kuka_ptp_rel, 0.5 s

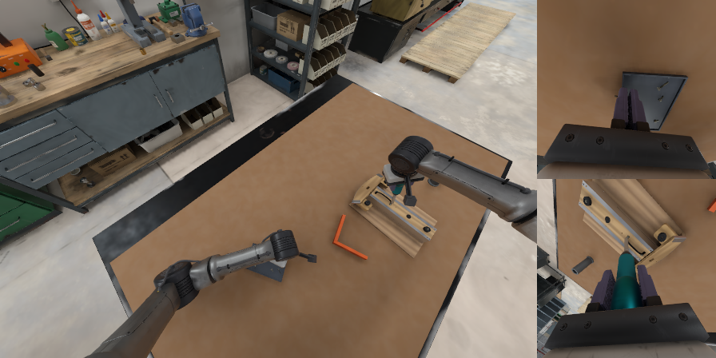R joints 82 60 -95 97 66 -94 39, 520 -442 227, 0 -41 -91, -1 91 -41, 34. L joints 28 9 -70 103 29 -103 139, 322 -45 37, 0 0 -100, -90 43 0, 3. Torso joints 391. Base. Head 0 60. Camera 226 0 763, 50 0 -87, 0 -100 0

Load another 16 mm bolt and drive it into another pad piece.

R: PTP_REL {A1 -0.04, A2 0.07, A3 -0.02, A4 0.14, A5 0.00, A6 -0.01, A7 0.08}
R: GRIP(0.0)
L: PTP_REL {A1 2.59, A2 -3.78, A3 4.77, A4 -11.00, A5 0.55, A6 3.47, A7 2.02}
L: GRIP(4.7)
